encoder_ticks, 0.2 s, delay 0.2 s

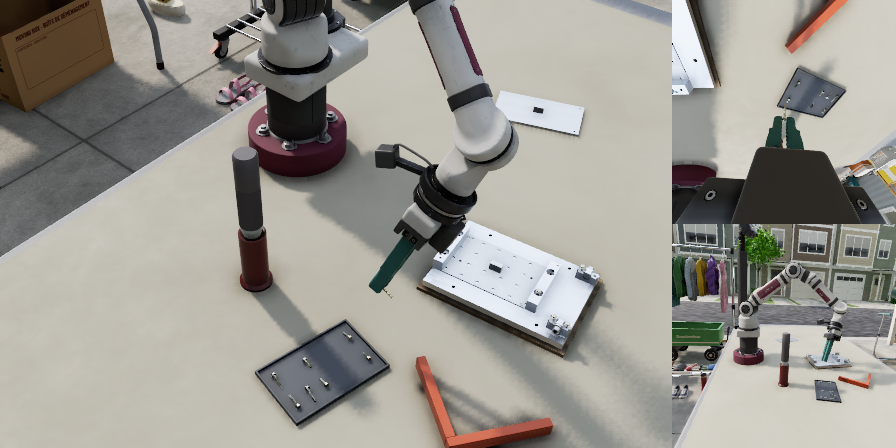R joints 21 44 88 -46 73 -32, 354 -237 103, -31 -29 -91, 13 -96 26, 6. Camera 716 -785 821, -45 57 -69, 77 63 1
2291,2545,3045,1527,2881,1683,6

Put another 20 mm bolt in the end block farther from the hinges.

2098,2624,3005,1320,3121,1616,0
